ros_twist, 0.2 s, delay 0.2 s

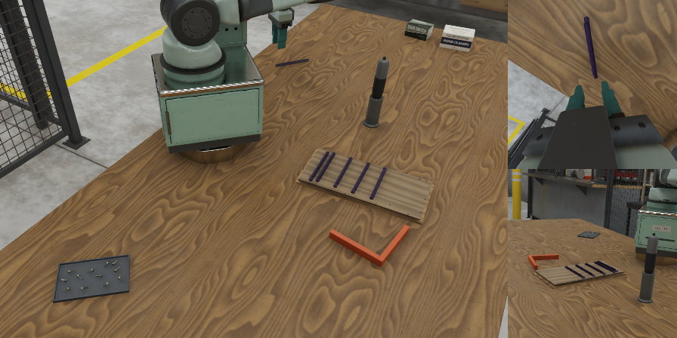R -404 318 89, 0 0 -100, 99 13 0, 35. Camera 1068 -148 809, -74 19 -65, 24 97 1

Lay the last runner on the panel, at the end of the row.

twist: {linear: {x: 0.024, y: -0.026, z: -0.121}, angular: {x: 0.00, y: 0.00, z: -0.03}}
gripper: {position: 0.028}
